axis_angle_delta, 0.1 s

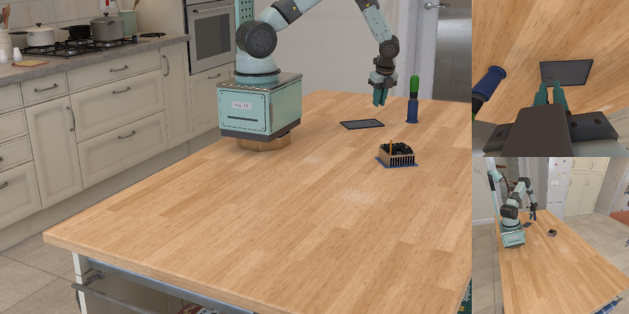R 304 362 97, -18 15 -97, -64 -77 0, 14. Camera 955 -1665 642, -51 79 -34, 85 53 -4

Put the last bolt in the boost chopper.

position: -2.5 2.5 -2.0; rotation: -0.56 -0.69 0.46 8.7
